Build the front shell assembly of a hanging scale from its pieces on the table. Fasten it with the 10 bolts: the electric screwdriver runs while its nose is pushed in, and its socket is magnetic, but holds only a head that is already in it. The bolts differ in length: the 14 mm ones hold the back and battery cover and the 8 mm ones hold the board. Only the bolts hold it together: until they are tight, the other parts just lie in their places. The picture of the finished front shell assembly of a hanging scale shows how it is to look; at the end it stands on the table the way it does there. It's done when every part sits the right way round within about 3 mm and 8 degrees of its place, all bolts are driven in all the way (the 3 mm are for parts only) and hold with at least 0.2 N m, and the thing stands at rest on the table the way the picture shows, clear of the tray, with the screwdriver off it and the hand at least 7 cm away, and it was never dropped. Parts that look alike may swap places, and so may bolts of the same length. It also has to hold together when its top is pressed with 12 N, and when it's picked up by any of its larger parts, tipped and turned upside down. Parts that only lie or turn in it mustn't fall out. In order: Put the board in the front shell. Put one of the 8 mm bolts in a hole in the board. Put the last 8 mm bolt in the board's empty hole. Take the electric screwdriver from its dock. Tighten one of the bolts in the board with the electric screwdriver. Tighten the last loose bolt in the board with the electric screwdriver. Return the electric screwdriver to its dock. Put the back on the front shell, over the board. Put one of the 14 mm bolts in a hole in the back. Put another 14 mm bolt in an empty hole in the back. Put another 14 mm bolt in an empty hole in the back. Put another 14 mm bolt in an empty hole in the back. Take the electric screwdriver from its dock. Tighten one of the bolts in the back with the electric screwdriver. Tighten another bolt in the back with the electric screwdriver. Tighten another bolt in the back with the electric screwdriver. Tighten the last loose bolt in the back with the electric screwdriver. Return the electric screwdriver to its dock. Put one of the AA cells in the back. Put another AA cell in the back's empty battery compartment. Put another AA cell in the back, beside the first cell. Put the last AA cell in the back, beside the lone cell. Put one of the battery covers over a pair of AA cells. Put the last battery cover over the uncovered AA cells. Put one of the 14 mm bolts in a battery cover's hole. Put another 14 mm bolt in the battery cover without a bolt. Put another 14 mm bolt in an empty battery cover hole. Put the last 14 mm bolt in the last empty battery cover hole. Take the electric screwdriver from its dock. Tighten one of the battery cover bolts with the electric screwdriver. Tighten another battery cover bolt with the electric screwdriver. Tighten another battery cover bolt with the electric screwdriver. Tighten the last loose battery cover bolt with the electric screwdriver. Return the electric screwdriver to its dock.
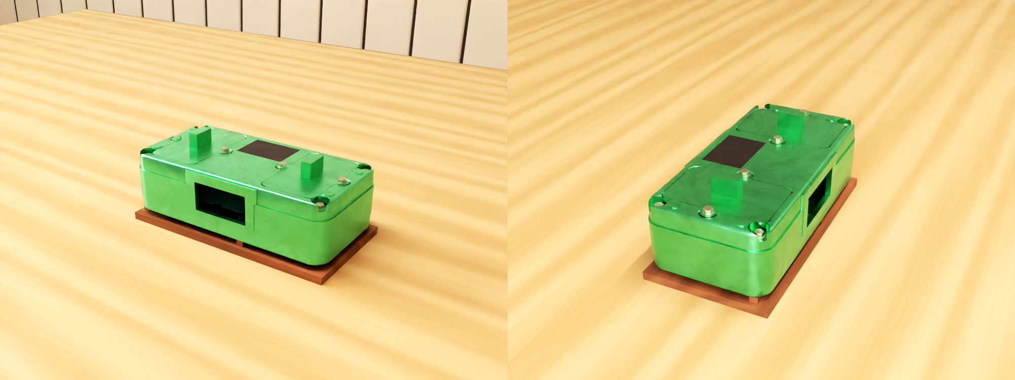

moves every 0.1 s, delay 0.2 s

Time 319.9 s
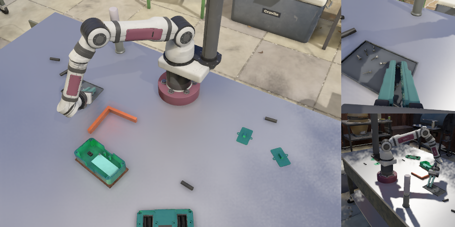C552 R414736472506553584600501492010

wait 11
R500499500
R500496500
R500492500501500500500
R500488499503500499500
R499487495507500499500
R497489488512500499500
R497494484514500499500
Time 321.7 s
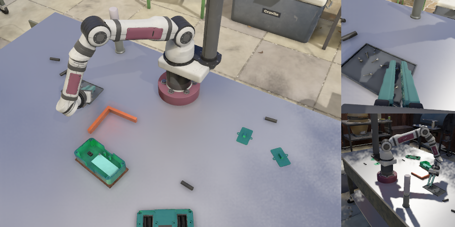C552 R414732471506551586600501492010

R498498484513500499500
R499502487510500499500
R499504491506500499500
R499504495503499500500
R500502498
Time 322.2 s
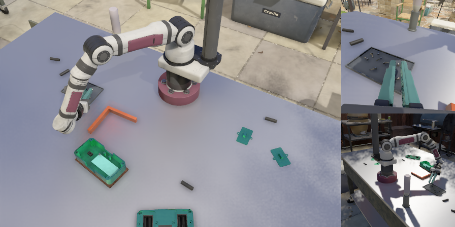C552 R413730464508532595600500492010

R500501499500500500500
hold
hold
hold
hold
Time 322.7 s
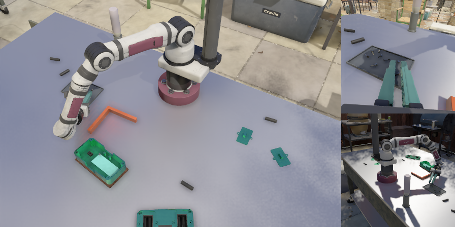C552 R413731463507530595600500492010

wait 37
R501501504
R501502508
R501503511500501500500
R502504513500502500500
R502504514
R502504513500501500500
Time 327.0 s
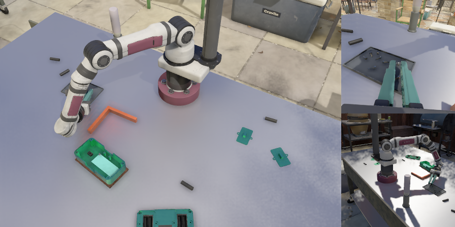C552 R413733467509530595600501491010

R501505509500501500500
R501505506
R500504503
hold
R500502500
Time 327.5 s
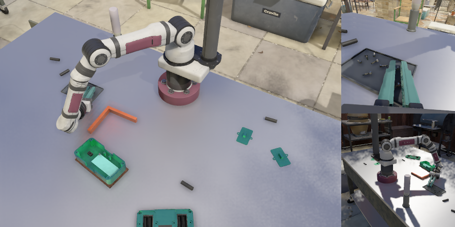C552 R414735472510530595599500490010

R500502500
R500502500
R500502500
R500502500
hold
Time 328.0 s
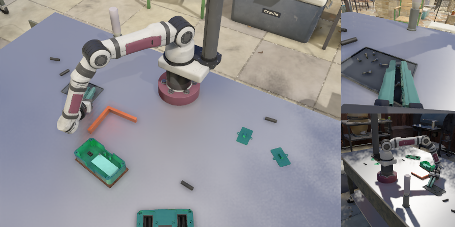C552 R414736472510530595599501490010

hold
R500501500500500500500
hold
hold
hold
hold
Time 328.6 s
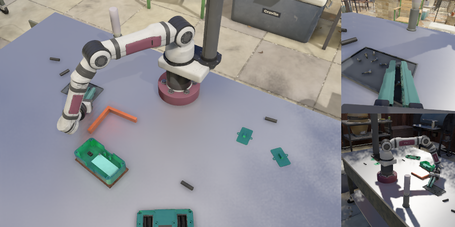C552 R414736472510529595599500490010

hold
hold
R500501500500500500497
hold
R500501500499500500497
R500501500499500500497
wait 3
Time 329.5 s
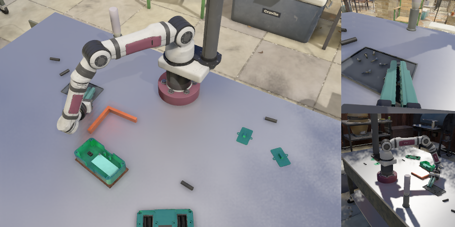C552 R414736472510530595599500489006

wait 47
R500497500
R500492499
R500484498499500500500
R502478495497500499500
R505474484493499498500
R510475471489498496500
R514482460484498494500
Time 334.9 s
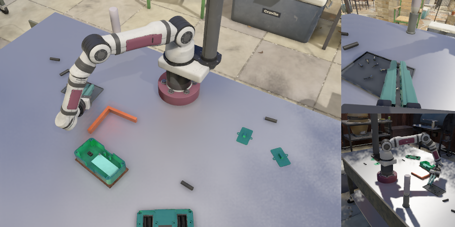C552 R415728470510533594599499490006

R516489452481497494500
R517494448480496494500
R517497447480496494500
R517499447479495494500
R518499446478494495500
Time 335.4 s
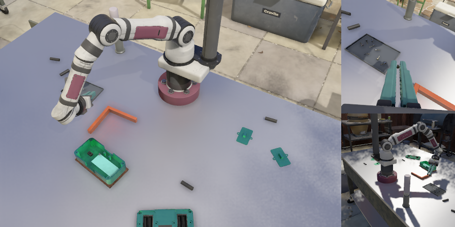C552 R423721446508560579599488500006

R518499446478494495500
R518499446479494496500
R518498445478493496500
R517498445478492497500
R517497445478492498500
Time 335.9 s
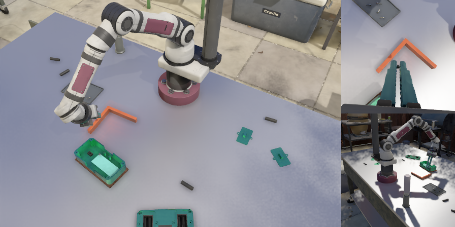C552 R433720417506585552597483518006

R518497445478492498500
R518497445478492499500
R518499445478491500500
R517503448480492500500
R514509457484494500500
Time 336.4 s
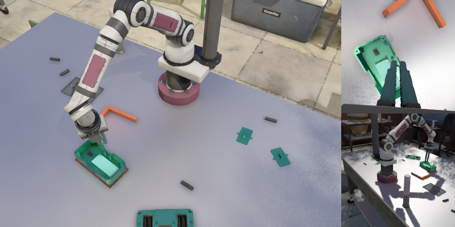C552 R442718388502599517592491538006

R509517472490496500500
R505522486494498500500
R502521494
R500517498
R499512500
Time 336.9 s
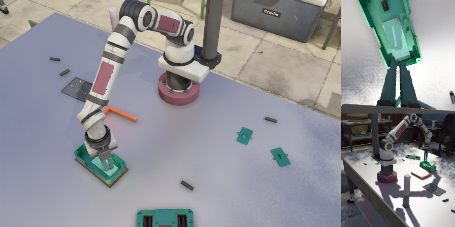C552 R448726372502600498588500547006

R500507500
R500503500
R500501500
hold
hold
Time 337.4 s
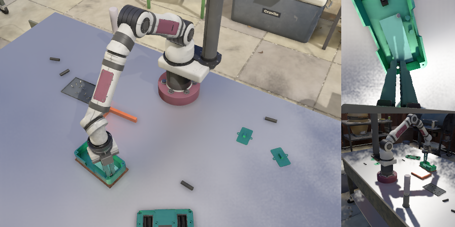C552 R448731371502600497588500547006

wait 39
R500502500
R500503500
R500502500
R500502500
R500502500
R500502499
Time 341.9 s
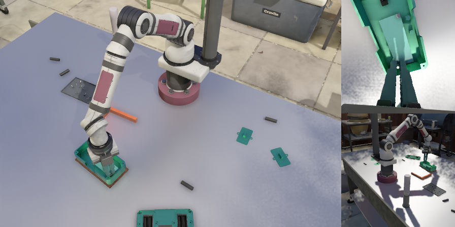C552 R448731371502600497588500547006

hold
hold
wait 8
R500501501
R500502501
R500502500
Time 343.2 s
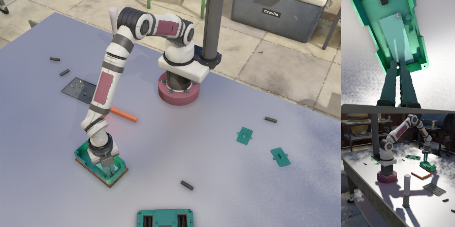C552 R448732371502600497588500547006

R500502500
hold
R500501500
hold
hold
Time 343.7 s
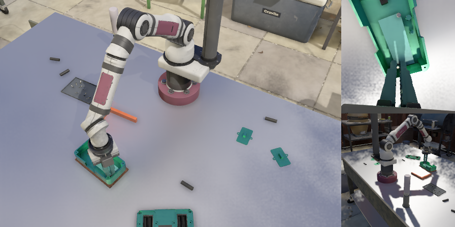C552 R448733371502600497588500547006

hold
hold
hold
hold
hold
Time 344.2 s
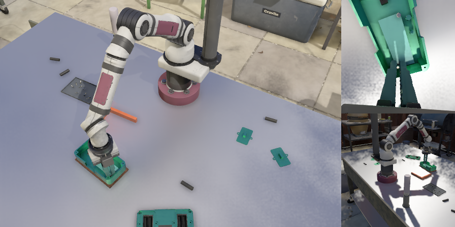C552 R448733371502600497588500547006

hold
hold
hold
R500500500
hold
hold
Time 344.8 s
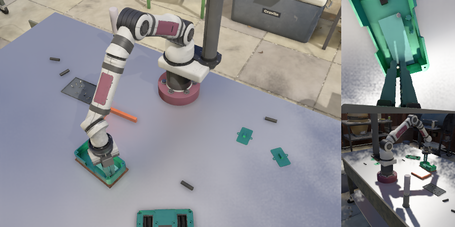C552 R448733371502600497588500547006

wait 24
R500500500500500500504
hold
hold
hold
hold
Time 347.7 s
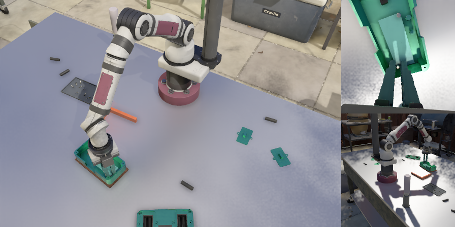C552 R448733371502600497588500547010

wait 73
R500498500
R500495500
R500490500
R500484500
R498474501500501500500
R496464503500503500500
R492459510500507501500
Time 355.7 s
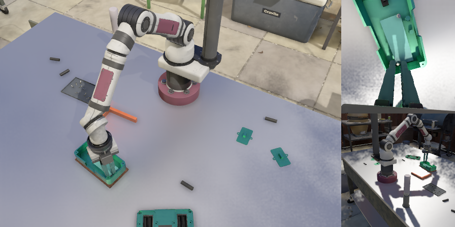C552 R448727372501600497589500546010

R488458518500511502500
R484461526500513502500
R482465532500514502540
R482470538500515502540
R482474542500515502540
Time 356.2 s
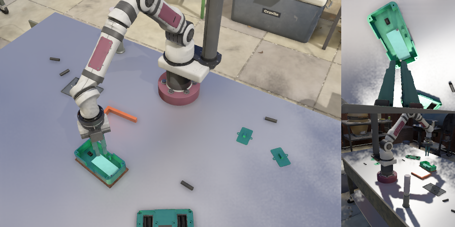C552 R441706381498600495595503530010

R483478544500515502540
R485481545500515502533
R487484547500514502500
R488485549500514502500
R489487550500515502500
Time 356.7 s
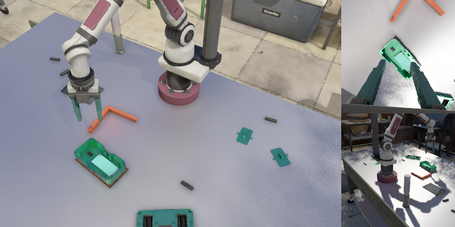C552 R432693403493600494600508503062

R490488550500515502500
R492489550500514502500
R494490551499514502500
R496491552499515502500
R497491553499515502500
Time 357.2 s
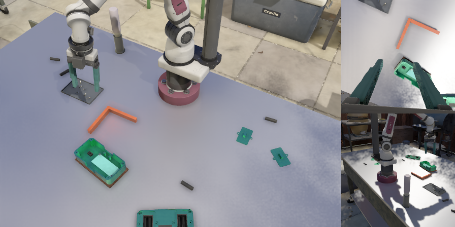C552 R427686430487599493597511477062

R498492553499515501500
R500494552499514501500
R501494552499514502500
R501494552499515502500
R502494552499515501500
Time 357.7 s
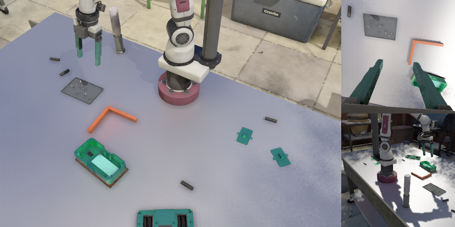C552 R426681458482598491587511451062

R504494552498514501500
R505494552498514501500
R506495553499515501500
R508495552498515501500
R509495551498514501500
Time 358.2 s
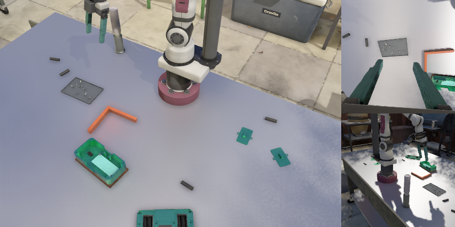C552 R428678486477597490570510429062

R510496551498514501500
R512497551497514501500
R514498551497514501500
R515499551497514501500
R516501547497513501500
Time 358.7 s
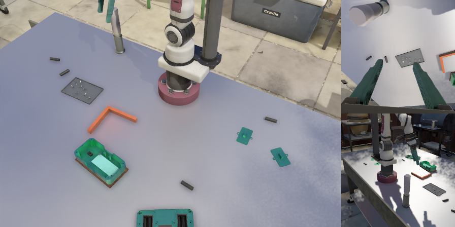C552 R433675513471595489549505413062

R516503542498512500500
R514506534498509500500
R511509525499506500500
R506512516500504500500
R502515509
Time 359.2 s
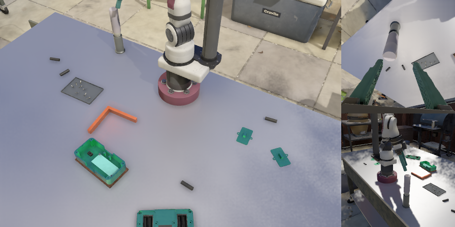C552 R441677535467594489531500405062

R499514504
R497511501
R497507499
hold
hold
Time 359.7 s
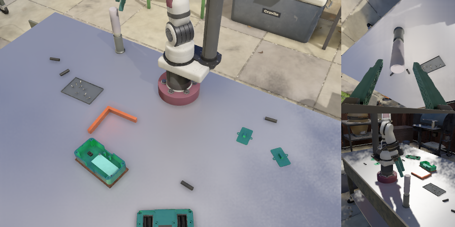C552 R441683538467594490529500404062

hold
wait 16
R500502500
R498506500
R496512499
R493519498
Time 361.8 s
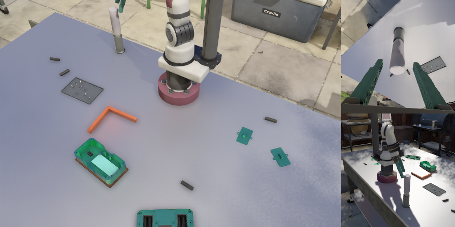C552 R441685538467594490529500404062

R491525497
R491528497
R491527498
R492523498
R493518498
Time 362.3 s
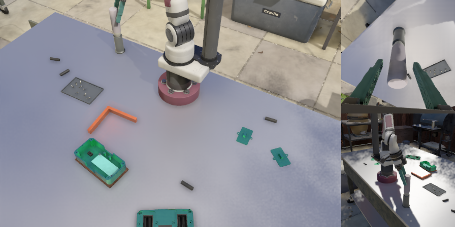C552 R436698537468594490529500404062

R495515499
R496513499
R496511499
R497508499
hold
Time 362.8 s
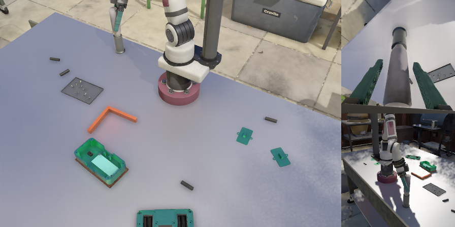C552 R433706536467594490529500404062

hold
hold
R500500500500500500460
R500500500500500500460
R500500500500500500460
R500500500500500500460
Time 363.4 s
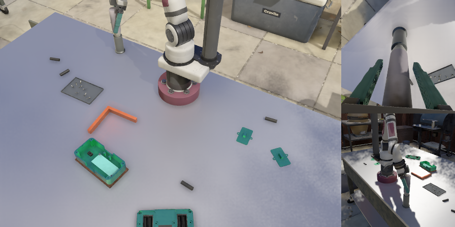C552 R433707536467594490529500404049

R499500500500500500490
R499500500500500500490
R500500500500500500490
hold
hold
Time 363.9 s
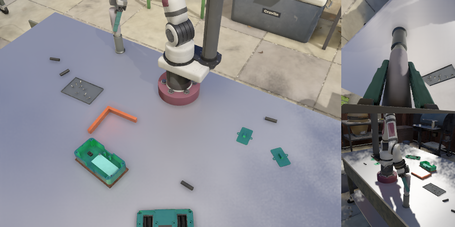C552 R433707536468594490529500404038

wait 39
R499497500
R500492500
R500486500
R500480501
R500472501
R500462500
